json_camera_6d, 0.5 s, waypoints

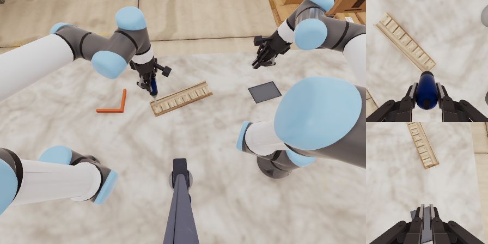R 319 -253 804, -34 40 85, -6 -91 41, 10. L -129 -157 757, 4 43 90, -33 86 -39, 36. Camera 841, 0 -41 -91
{"right": {"position": [0.319, -0.253, 0.804], "rotation": [-0.937, -0.092, -0.337, -0.058, -0.910, 0.411], "gripper": 0.010}, "left": {"position": [-0.129, -0.157, 0.757], "rotation": [0.942, 0.284, -0.178, -0.332, 0.859, -0.389], "gripper": 0.036}}

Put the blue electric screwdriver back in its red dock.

{"right": {"position": [0.271, -0.255, 0.778], "rotation": [-0.915, 0.131, -0.381, -0.240, -0.937, 0.255], "gripper": 0.017}, "left": {"position": [-0.095, -0.169, 0.764], "rotation": [0.940, 0.337, -0.061, -0.321, 0.803, -0.502], "gripper": 0.026}}
